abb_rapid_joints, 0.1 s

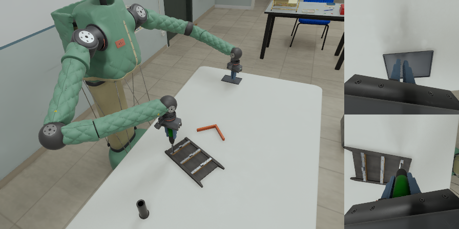R joints 49 63 -64 120 69 -89 -36, 623 -325 160, 0 0 -100, -100 0 0, 31. L joints 33 61 -46 93 65 -83 -87, 719 537 41, 0 0 -100, -93 36 0, 8. Torso joints 766. Camera 1070 -1028 1011, -40 65 -65, 88 46 -8
T_ROB_R: MoveAbsJ [49.4,62.7,-63.7,120.5,69.3,-89.3,-36.5], vmax, fine, tool0;
T_ROB_R: g_MoveTo 30.8;
T_ROB_L: MoveAbsJ [33.3,61.2,-46.3,93.5,65.1,-82.8,-87.3], vmax, fine, tool0;
T_ROB_L: g_MoveTo 8.1;
Set_torso [766.1];

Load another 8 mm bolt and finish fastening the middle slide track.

T_ROB_R: MoveAbsJ [49.1,62.6,-63.9,120.3,68.9,-88.9,-36.5], vmax, fine, tool0;
T_ROB_R: g_MoveTo 0.0;
T_ROB_L: MoveAbsJ [33.2,61.2,-46.3,94.0,65.1,-82.9,-86.8], vmax, fine, tool0;
T_ROB_L: g_MoveTo 9.0;
